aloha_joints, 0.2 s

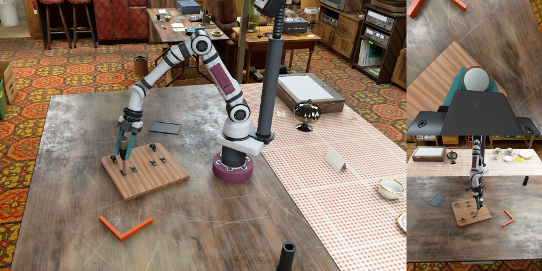R joints 52 24 111 19 35 -97, 317 -312 149, 37 -8 -93, 20 -97 17, 32. Camera 1142 506 932, -74 -42 -52, -51 86 3
[0.912, 0.425, 1.931, 0.337, 0.619, -1.695, 0.40]

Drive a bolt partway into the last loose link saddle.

[0.916, 0.429, 1.924, 0.335, 0.632, -1.700, 0.00]
